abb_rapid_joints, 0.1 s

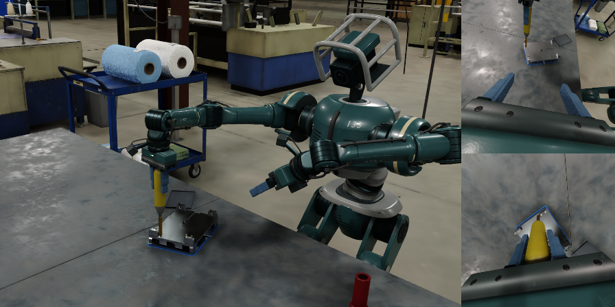R joints 93 32 -79 53 -96 101 20, 606 -292 208, 0 0 -100, 1 -100 0, 34. L joints -63 142 65 88 156 -52 -63, 514 48 295, 1 -78 -63, -100 -2 0, 90. Torso joints 330. Base. Camera 1440 791 816, -68 -65 -34, -70 72 3
T_ROB_R: MoveAbsJ [92.5,32.1,-79.0,53.1,-95.7,100.9,20.1], vmax, fine, tool0;
T_ROB_R: g_MoveTo 34.2;
T_ROB_L: MoveAbsJ [-63.2,142.3,65.0,87.7,155.5,-51.8,-63.2], vmax, fine, tool0;
T_ROB_L: g_MoveTo 90.0;
Set_torso [330.4];
Set_base [0.0,0.0,0.0];

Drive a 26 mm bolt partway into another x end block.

T_ROB_R: MoveAbsJ [94.3,31.3,-78.9,51.7,-95.6,102.5,19.6], vmax, fine, tool0;
T_ROB_R: g_MoveTo 0.1;
T_ROB_L: MoveAbsJ [-63.2,142.3,65.0,87.7,155.5,-51.7,-63.2], vmax, fine, tool0;
